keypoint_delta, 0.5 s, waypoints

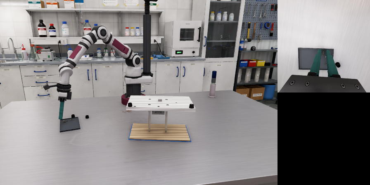R -413 405 947, -19 98 -5, -30 -1 95, 17. Camera 449, 0 28 96, 100 1 0

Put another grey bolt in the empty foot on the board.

R501507501498499504499499493
